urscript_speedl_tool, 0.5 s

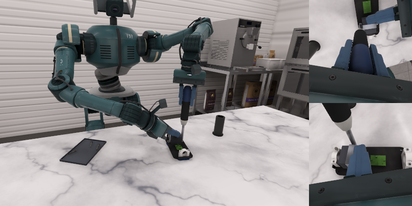R 96 317 608, 79 50 35, 40 0 -92, 0. L 128 197 636, -2 100 -2, -98 -2 19, 31. Base. Camera 373, 1 31 95, 100 -4 0

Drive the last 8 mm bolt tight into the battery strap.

speedl(in_tool([0.000, 0.000, 0.000, 0.00, 0.00, 0.00]), a=5) # right
rq_move(255) # right
speedl(in_tool([-0.001, 0.000, 0.008, 0.00, 0.00, 0.00]), a=5) # left
rq_move(254) # left
set_base([0.000, 0.000, 0.000])
